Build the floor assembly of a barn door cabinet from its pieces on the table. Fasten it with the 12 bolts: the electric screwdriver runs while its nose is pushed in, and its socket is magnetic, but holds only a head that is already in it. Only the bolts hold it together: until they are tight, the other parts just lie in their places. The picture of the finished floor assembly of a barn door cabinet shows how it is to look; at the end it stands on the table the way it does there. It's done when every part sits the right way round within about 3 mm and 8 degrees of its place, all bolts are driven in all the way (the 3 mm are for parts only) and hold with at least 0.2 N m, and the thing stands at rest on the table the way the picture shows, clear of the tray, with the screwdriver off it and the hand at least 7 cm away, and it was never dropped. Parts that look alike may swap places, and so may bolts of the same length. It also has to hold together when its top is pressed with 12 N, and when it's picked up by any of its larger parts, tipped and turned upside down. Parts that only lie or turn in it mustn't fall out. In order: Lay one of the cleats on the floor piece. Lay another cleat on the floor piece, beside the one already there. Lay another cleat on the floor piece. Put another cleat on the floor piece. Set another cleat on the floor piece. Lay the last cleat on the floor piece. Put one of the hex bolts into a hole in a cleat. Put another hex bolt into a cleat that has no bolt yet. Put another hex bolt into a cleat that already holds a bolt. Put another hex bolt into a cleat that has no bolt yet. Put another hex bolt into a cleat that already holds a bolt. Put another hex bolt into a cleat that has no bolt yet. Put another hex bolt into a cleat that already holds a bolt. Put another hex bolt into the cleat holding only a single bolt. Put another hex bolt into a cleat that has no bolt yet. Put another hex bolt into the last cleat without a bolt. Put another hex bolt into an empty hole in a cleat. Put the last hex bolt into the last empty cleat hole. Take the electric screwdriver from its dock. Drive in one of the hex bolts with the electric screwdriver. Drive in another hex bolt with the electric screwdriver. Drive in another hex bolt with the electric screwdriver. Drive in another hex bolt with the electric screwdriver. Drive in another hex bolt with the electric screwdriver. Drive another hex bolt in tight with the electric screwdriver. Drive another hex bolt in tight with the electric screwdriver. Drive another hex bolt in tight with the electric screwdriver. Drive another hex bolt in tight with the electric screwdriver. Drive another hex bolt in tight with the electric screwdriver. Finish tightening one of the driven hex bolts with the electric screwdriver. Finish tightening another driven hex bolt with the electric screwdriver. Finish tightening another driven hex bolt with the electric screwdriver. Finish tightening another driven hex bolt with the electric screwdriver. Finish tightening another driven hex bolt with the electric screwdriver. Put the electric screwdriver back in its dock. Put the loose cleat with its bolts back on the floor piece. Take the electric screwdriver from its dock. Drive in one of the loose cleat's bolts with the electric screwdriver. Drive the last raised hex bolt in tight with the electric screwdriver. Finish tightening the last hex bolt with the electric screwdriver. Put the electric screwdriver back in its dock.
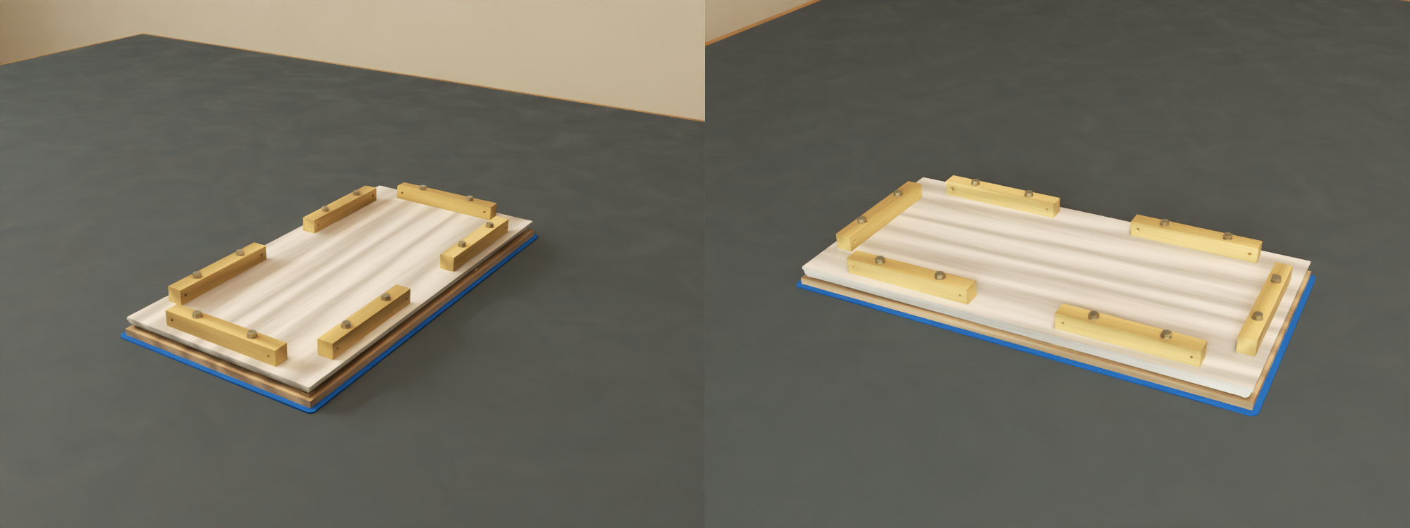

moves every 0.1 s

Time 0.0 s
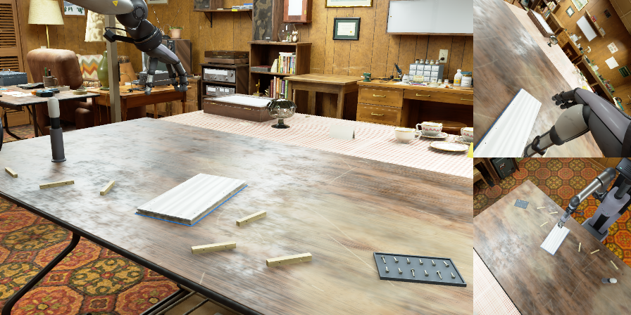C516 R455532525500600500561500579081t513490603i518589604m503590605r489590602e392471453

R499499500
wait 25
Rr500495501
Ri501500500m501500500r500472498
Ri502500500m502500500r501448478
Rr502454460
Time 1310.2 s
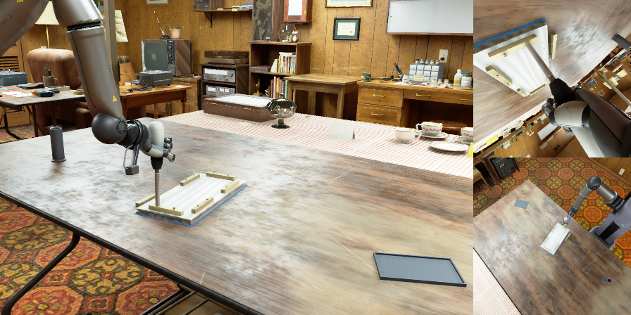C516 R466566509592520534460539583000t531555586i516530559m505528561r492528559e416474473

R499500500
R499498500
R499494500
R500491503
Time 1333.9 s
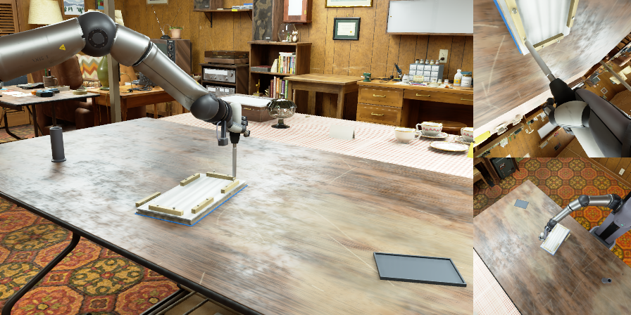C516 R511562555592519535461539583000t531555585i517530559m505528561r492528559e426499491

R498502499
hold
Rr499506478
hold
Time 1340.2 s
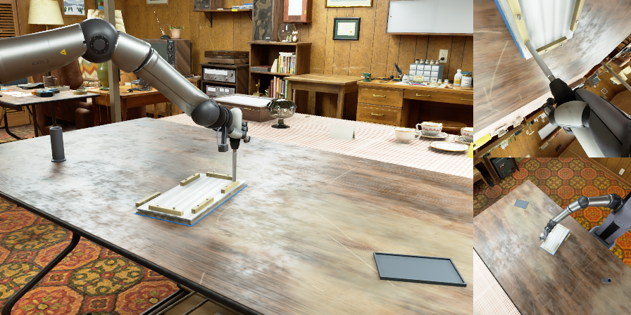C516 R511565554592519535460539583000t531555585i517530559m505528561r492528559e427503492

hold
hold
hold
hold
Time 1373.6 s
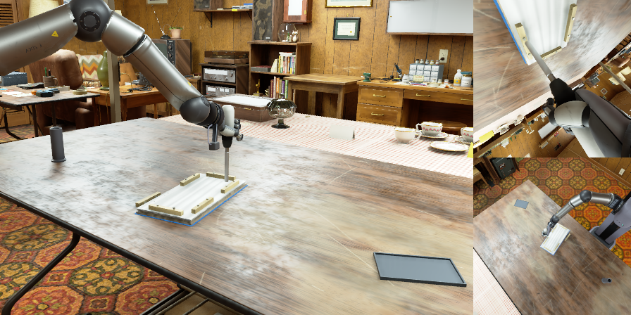C516 R506562544592519535461539583000t531555585i517530559m505528561r492528559e425492486

R499508500
R499508500
R498507499
R498507499
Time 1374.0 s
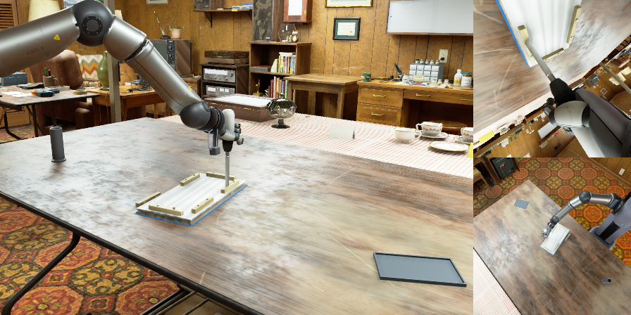C516 R506564544592519535461539583000t531555585i517530559m505528561r492528559e426494487

R498507499
R499508499
R500508499
hold
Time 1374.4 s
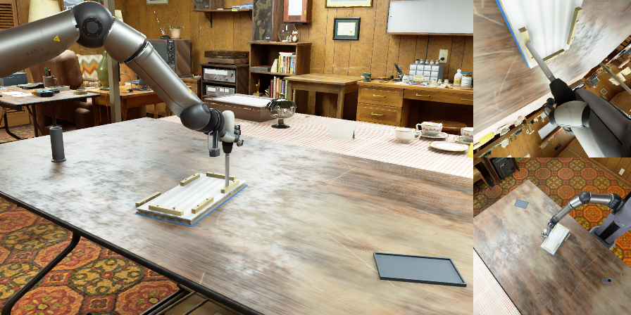C516 R506565544592519535460539583000t531555585i517530559m505528561r492528559e426495487

hold
hold
hold
hold
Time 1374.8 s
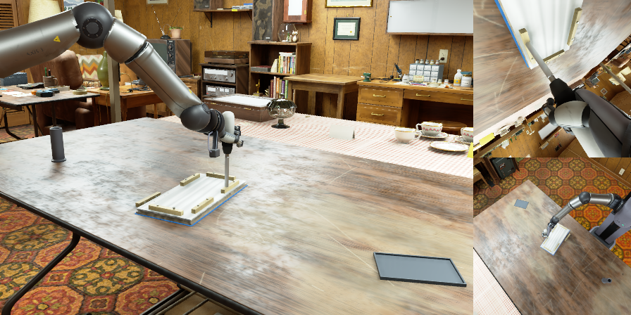C516 R506566544592520535460539583000t531555585i517530559m505528561r492528559e426495487

hold
hold
Rt498505497
hold
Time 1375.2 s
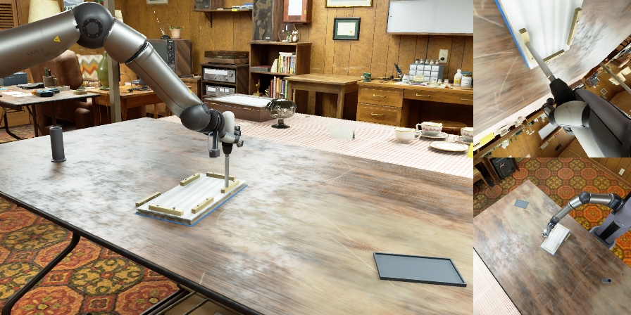C516 R506566544592520535460539583000t531555585i517530559m505528561r492528559e426495487

hold
hold
hold
hold
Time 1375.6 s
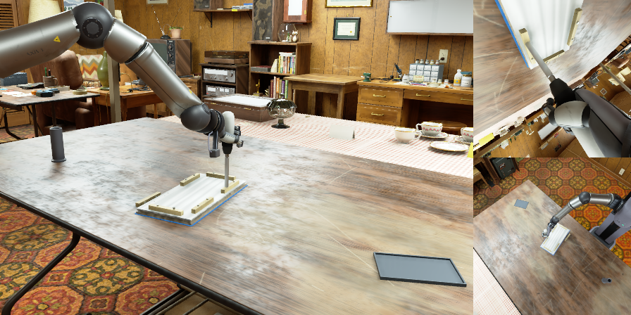C516 R506566544592519535460539583000t531555585i516530559m504528561r492528559e426495487

hold
hold
hold
hold
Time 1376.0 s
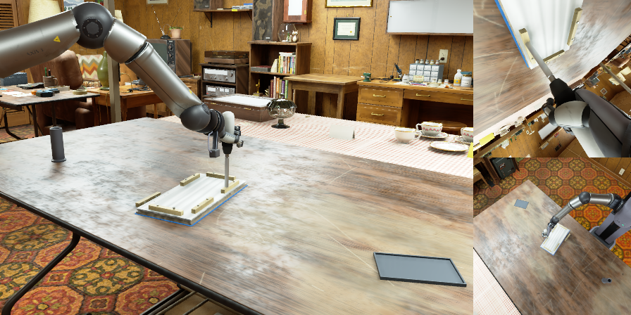C516 R506566544592519535460539583000t531555585i516530559m504528561r492528559e426495487

hold
Rt498506497
hold
hold
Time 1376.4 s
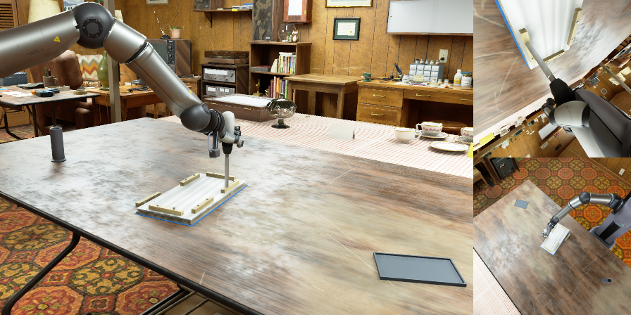C516 R506566544592519535460539583000t531554586i516530559m504528561r492528559e426495487

hold
hold
hold
hold
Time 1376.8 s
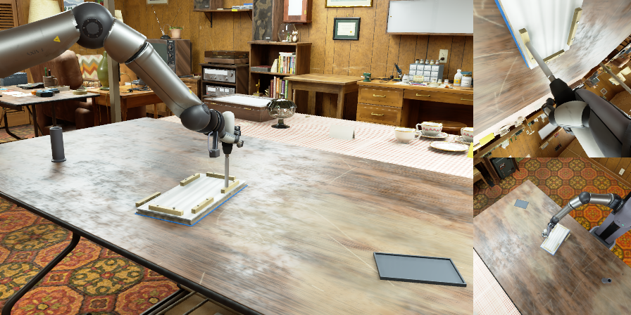C516 R506566544592519535460539583000t531554586i516530559m504528561r492528559e426495487

Rt497507496
hold
hold
hold
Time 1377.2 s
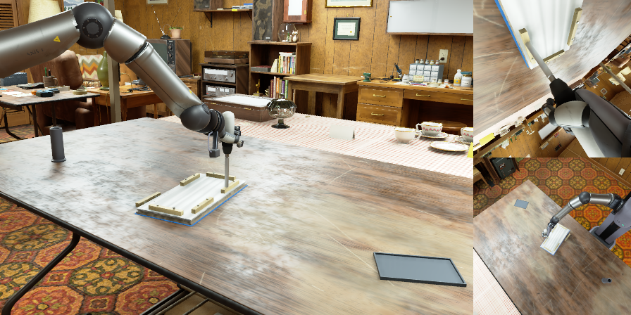C516 R506566544592519535460539583000t531555586i516530559m504528561r492528559e426495487

hold
hold
Rt497507495
hold
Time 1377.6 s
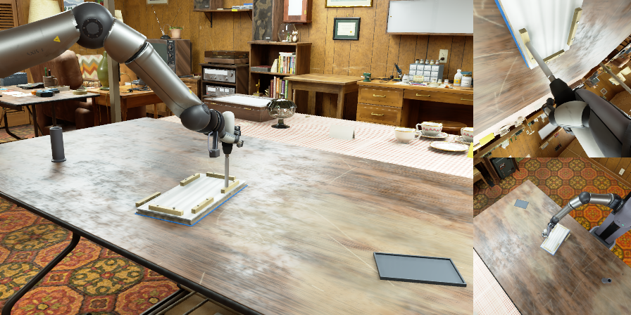C516 R506566544592519535460539583000t531555586i516530559m504528561r492528559e426495487

hold
hold
Rt498506496m501508483
hold
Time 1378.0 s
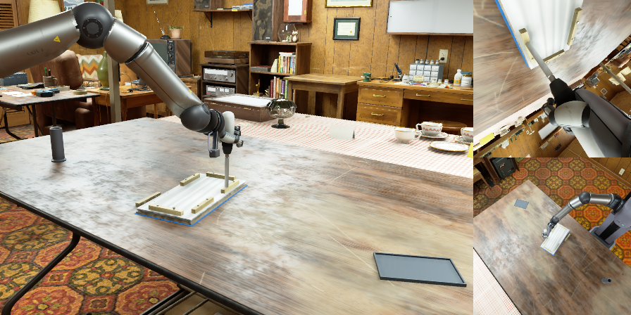C516 R506566544592519535460539583000t531555585i516530559m505528561r492528559e426495487

R499501500
R499499500t498506497
R499495500
R499491499e499495494
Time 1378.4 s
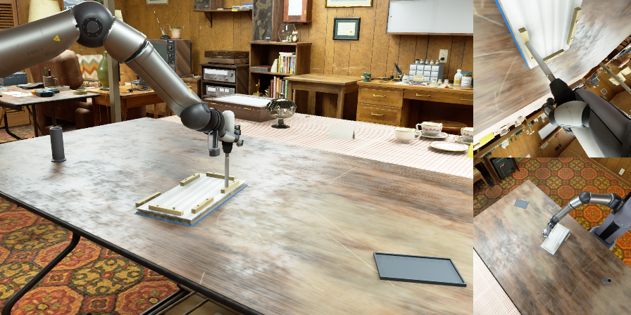C516 R506565544592519535460539583000t531555585i516530559m505528561r492528559e426495487

R497488495i500507486
R494484489
R489481478
R484486468m500508483
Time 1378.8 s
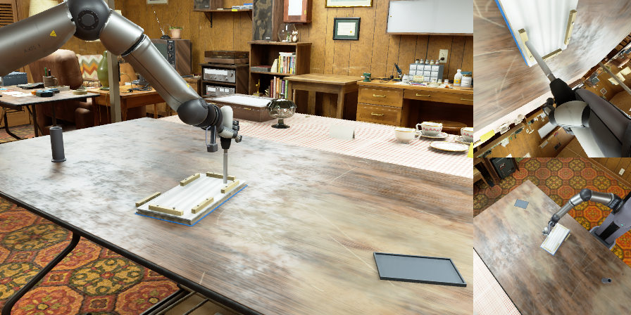C516 R505561540592519535461539583000t531555586i517530559m505528561r492528559e425491484

R482490461
R479494458
R478496457
R479498459
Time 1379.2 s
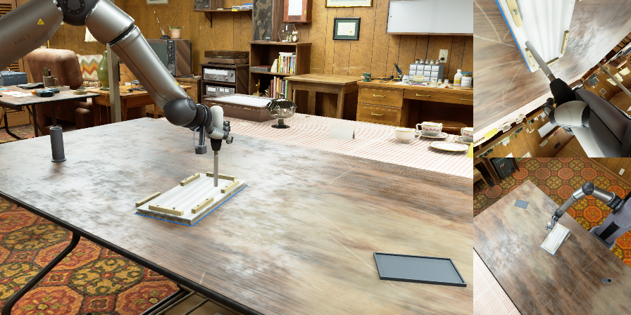C516 R499560527592519535461539583000t531555586i517530559m505528561r492528559e423484476

R482499467
R487499476e497493483
R492499486
hold
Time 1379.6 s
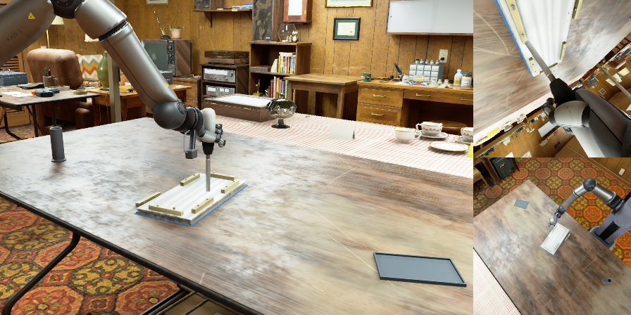C516 R495560520592519535461539583000t531555586i517530559m505528561r492528559e421481470

Rm500508482
hold
R498499500
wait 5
Rt497506497
hold
Rm499508483
hold
Rt497506496
R498502501
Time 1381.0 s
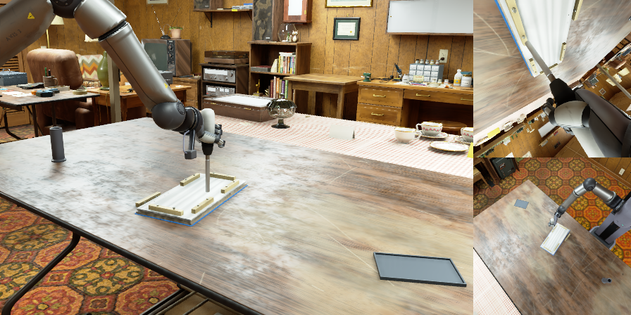C516 R495560519592519535461539583000t531555586i516530559m504528561r492528559e421481470

R498506501
R498509502m500508482
R498509502
R498508502
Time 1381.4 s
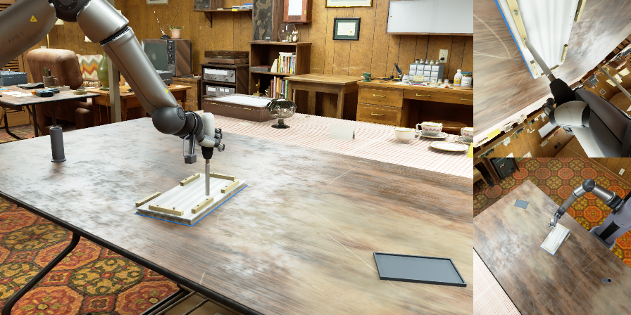C516 R495563520592519535461540583000t531555585i516530559m504528561r492528559e422482470

R499507501m501508483
R499507501
R500507501
R499506501
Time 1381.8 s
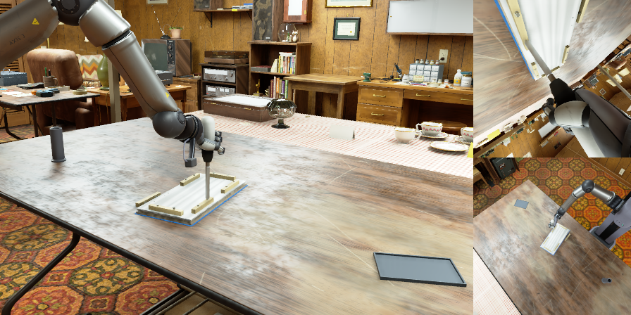C516 R495565520592519535461539583000t531555585i516530559m505528561r492528559e423484471

R499508500499500500500
hold
R499506500
hold
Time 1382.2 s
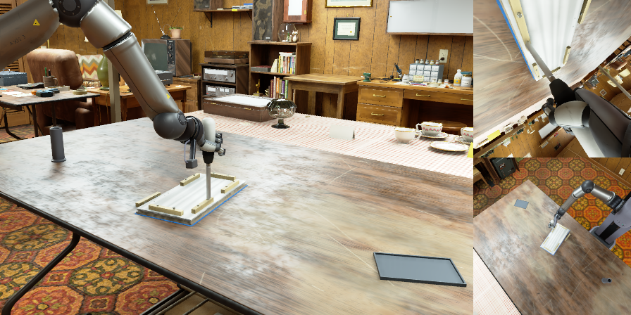C516 R495565520592519535460540583000t531555586i516530559m505528561r492528559e424485471

hold
hold
hold
Ri501507486
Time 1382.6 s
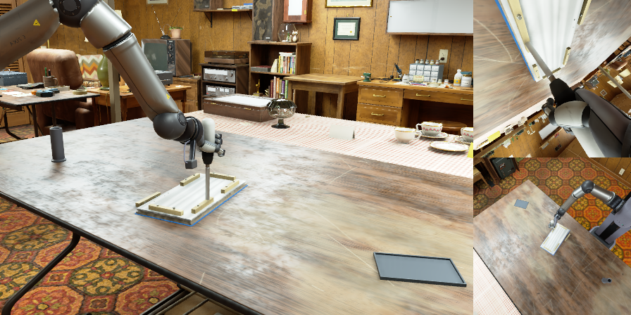C516 R495566520592520535460540582000t531555586i516530559m505528561r492528559e424485471

hold
hold
Rm500508482
hold
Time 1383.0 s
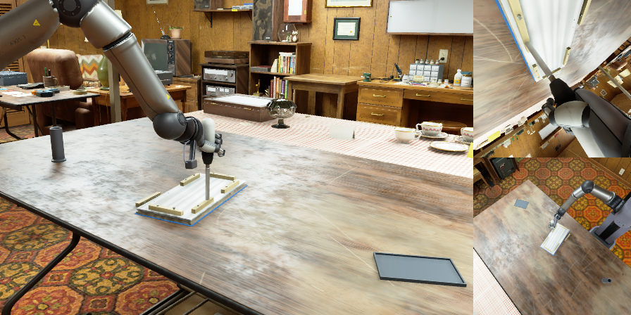C516 R495566520592519535460540582000t531555586i517530559m505528561r492528559e424485471

hold
hold
hold
hold
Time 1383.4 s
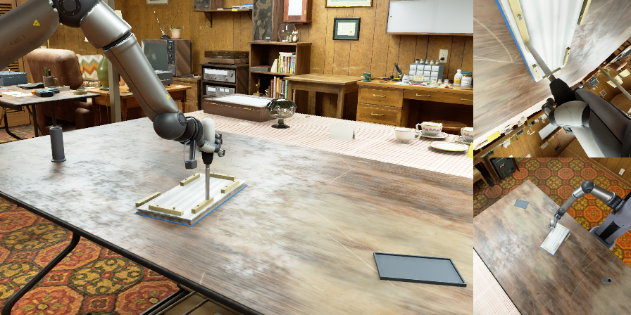C516 R495566520592519535460540582000t531555586i517530559m504528561r492528559e424485471

hold
hold
hold
hold
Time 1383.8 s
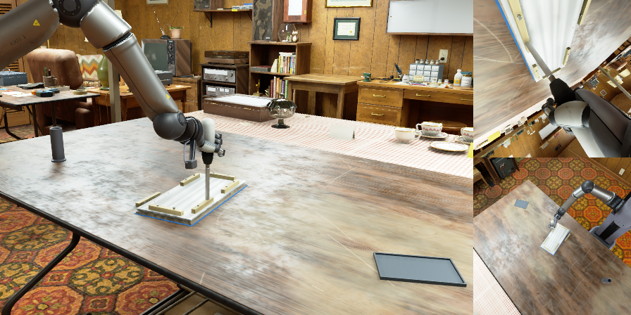C516 R495566520592519535460540582000t531555586i517530559m504528561r492528559e424485471

hold
Rt498506496
Ri500508486
hold
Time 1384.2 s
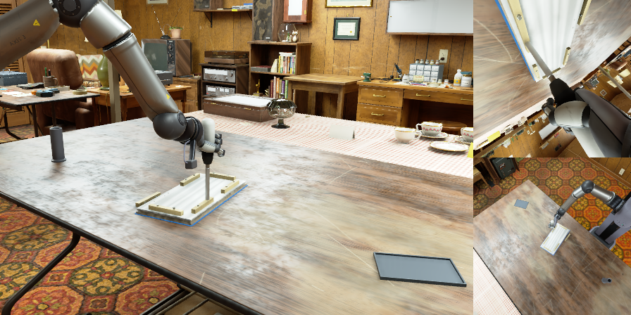C516 R495566520592520535460540582000t531555585i517530559m504528561r492528559e424485471

hold
hold
hold
hold
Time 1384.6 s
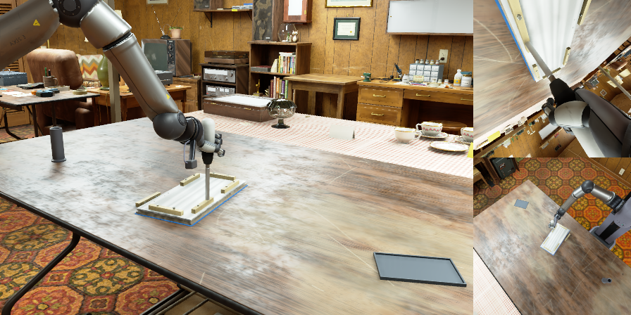C516 R495566520592520535460540582000t531555585i516530559m504528561r492528559e424485471

hold
hold
Rt498506496
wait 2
Rr501507478
R499502500
R499501500t498507497
R499499500
R499496500
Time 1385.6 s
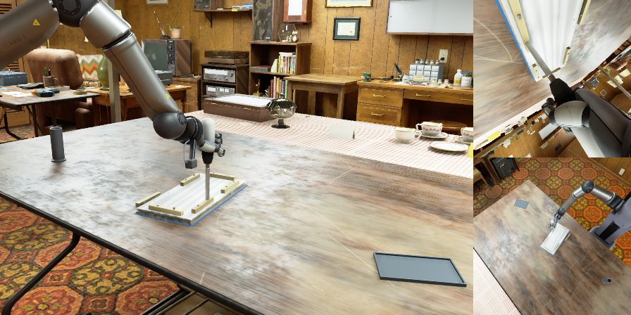C516 R495566520592519535460540582000t531555586i516530559m505528561r492528559e424485471

R498492499
R495488497
R490484493
R481482486
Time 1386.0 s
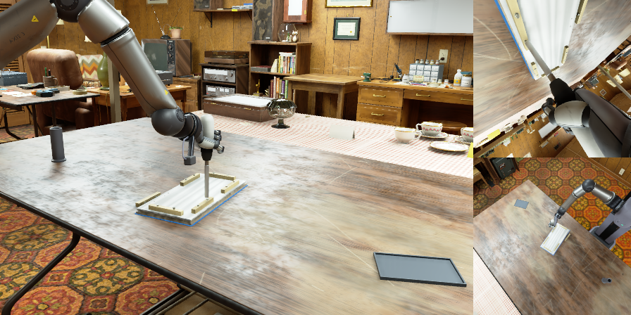C516 R494563520592519535461540583000t532555586i517530559m505528561r492528559e422482471

R473486479
R469491475t497507495e487482483
R466495472
R466497472e488485489
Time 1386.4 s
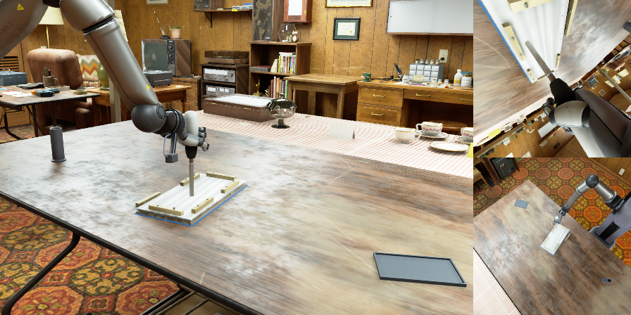C516 R486560513592519535461540583000t531555585i516530559m505528561r492528559e418476466

R467497473e488486501
R473498478500500500500
R480498484
R488499491r500507478
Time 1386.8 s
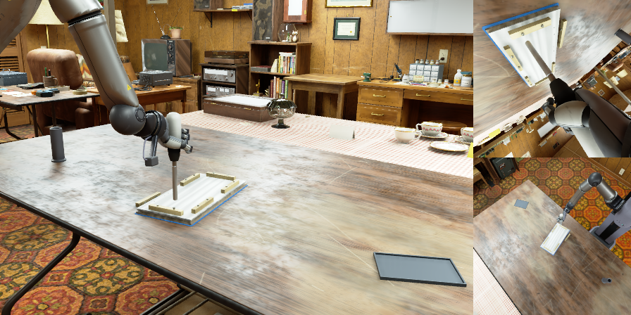C516 R476560505592519535461540583000t531555585i516530559m505528561r492528559e415472466

hold
Rt497506497
R498499500m500508483
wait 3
Rt497506496
hold
Rr499506478
hold
hold
